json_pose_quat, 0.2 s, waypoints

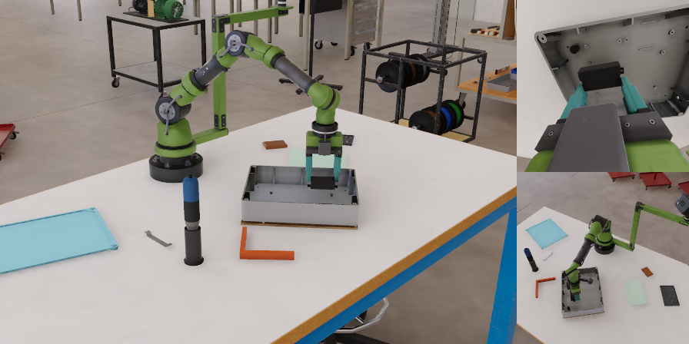R 503 112 108, 0 0 -100, -74 -67 0, 64. Camera 1523 -1155 803, -65 65 -39, 71 71 0
{"arm": {"position": [0.503, 0.112, 0.108], "rotation": [0.000, 0.914, -0.406, -0.001], "gripper": 0.064}}

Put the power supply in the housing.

{"arm": {"position": [0.519, 0.081, 0.093], "rotation": [-0.003, 0.909, -0.417, 0.001], "gripper": 0.058}}
